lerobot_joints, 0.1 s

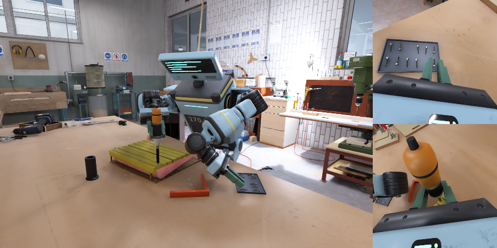R joints 115 -9 -54 56 -124 58 2, 701 180 946, 50 65 -57, 79 -61 1, 35. L joints 138 33 -129 71 -101 105 141, 583 461 791, -25 76 -60, 95 32 0, 13. Torso joints 263. Base. Camera 1240 719 1153, -78 -59 -22, -60 80 0
{"right_j1.pos": 115.4, "right_j2.pos": -9.0, "right_j3.pos": -54.2, "right_j4.pos": 56.1, "right_j5.pos": -124.4, "right_j6.pos": 58.3, "right_j7.pos": 2.5, "right_grip.pos": 32, "left_j1.pos": 138.1, "left_j2.pos": 33.0, "left_j3.pos": -129.5, "left_j4.pos": 70.7, "left_j5.pos": -101.4, "left_j6.pos": 104.7, "left_j7.pos": 141.0, "left_grip.pos": 12, "t1.pos": 262.8, "forward.pos": 0.0, "left.pos": 0.0, "turn_left.pos": 0.0}

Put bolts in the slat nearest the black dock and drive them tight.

{"right_j1.pos": 115.5, "right_j2.pos": -9.0, "right_j3.pos": -54.2, "right_j4.pos": 56.1, "right_j5.pos": -124.4, "right_j6.pos": 58.4, "right_j7.pos": 2.5, "right_grip.pos": 0, "left_j1.pos": 138.1, "left_j2.pos": 33.0, "left_j3.pos": -129.5, "left_j4.pos": 70.7, "left_j5.pos": -101.4, "left_j6.pos": 104.7, "left_j7.pos": 141.0, "left_grip.pos": 12, "t1.pos": 262.8, "forward.pos": 0.0, "left.pos": 0.0, "turn_left.pos": 0.0}
